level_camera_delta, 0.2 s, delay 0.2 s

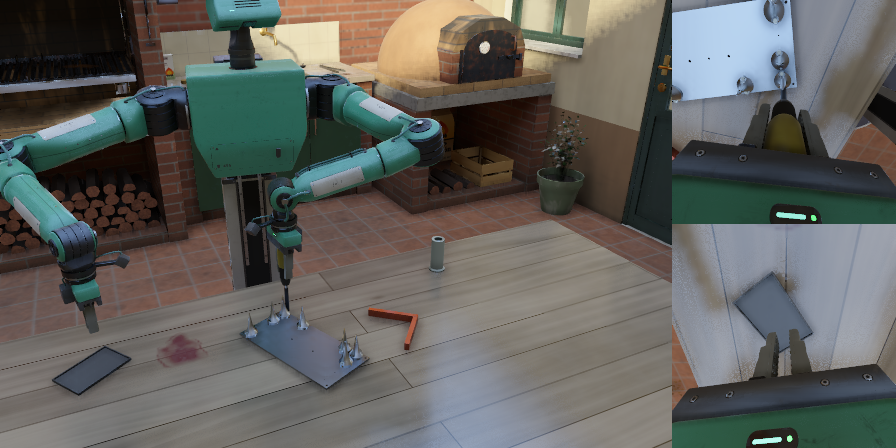R -562 744 1103, 0 100 0, 56 0 -83, 14. L -147 735 1322, -3 100 -1, -49 0 87, 34. Base. Camera 1637, -1 42 91, 100 2 0

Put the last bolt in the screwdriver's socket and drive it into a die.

R500500500 L501505500500500500466 B500500500
